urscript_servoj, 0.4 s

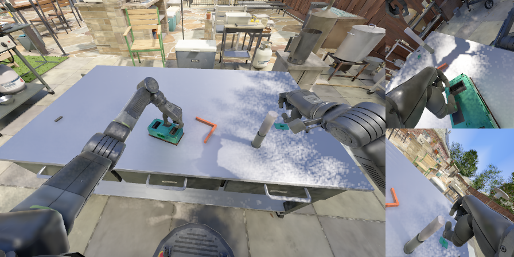R joints 35 55 -18 129 36 -70 31, 508 -263 256, 46 1 -89, 87 21 46, 7, tips 18 31 106, 18 64 108, 7 44 74, -10 40 66, -21 39 60. L joints 61 15 -30 50 71 -98 -87, 570 150 67, 3 0 -100, 25 97 0, 11, tips 17 -27 106, 18 -63 108, 6 -44 74, -10 -40 64, -21 -39 59. Torso joints 266. Base. Head 6 45. Camera 105 7 593, 66 7 -75, 10 -99 -1
servoj([0.6179, 0.9559, -0.3215, 2.2501, 0.6224, -1.2210, 0.5479]) # right
rq_move(235) # right
set_thumb([0.018, 0.031, 0.106]) # right
set_index([0.018, 0.064, 0.108]) # right
set_middle([0.007, 0.044, 0.074]) # right
set_ring([-0.010, 0.040, 0.066]) # right
set_little([-0.021, 0.039, 0.060]) # right
servoj([1.0666, 0.2649, -0.5168, 0.8742, 1.2361, -1.7148, -1.5205]) # left
rq_move(225) # left
set_thumb([0.017, -0.027, 0.106]) # left
set_index([0.018, -0.063, 0.108]) # left
set_middle([0.006, -0.044, 0.074]) # left
set_ring([-0.010, -0.040, 0.064]) # left
set_little([-0.021, -0.039, 0.059]) # left
set_torso([0.266])
set_base([0.000, 0.000, 0.0000])
set_head([0.1002, 0.7822])

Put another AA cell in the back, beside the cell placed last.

rq_move(234) # right
set_index([0.019, 0.063, 0.108]) # right
set_little([-0.021, 0.040, 0.060]) # right
servoj([1.0920, 0.2748, -0.5041, 0.9201, 1.2488, -1.7623, -1.4702]) # left
rq_move(234) # left
set_thumb([0.018, -0.031, 0.106]) # left
set_index([0.019, -0.063, 0.108]) # left
set_ring([-0.010, -0.040, 0.066]) # left
set_base([0.000, 0.000, 0.0001])
